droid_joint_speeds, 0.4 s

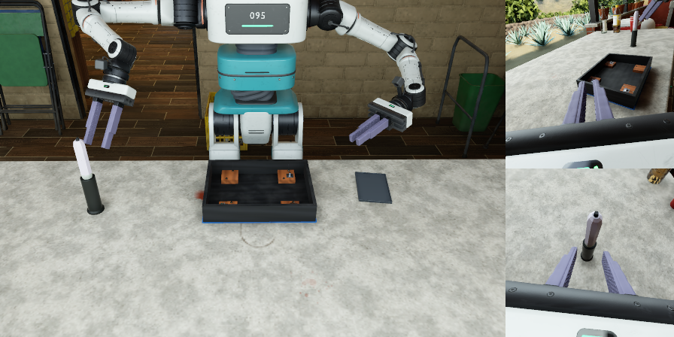R joints 115 80 -123 119 -129 64 -107, 518 -445 190, 59 -25 -76, -39 -92 0, 50. L joints -20 64 6 104 139 -43 94, 463 283 165, 57 -78 -26, -81 -59 0, 14. Torso joints 352. Base. Camera 1538 -31 781, -83 1 -56, 1 100 0

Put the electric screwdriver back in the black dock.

[0.02, 0.03, 0.02, 0.03, 0.02, 0.04, -0.02, 0.61, 0.00, 0.00, 0.00, 0.00, 0.00, 0.00, 0.00, 0.89, 0.000, 0.000, 0.000, 0.000]
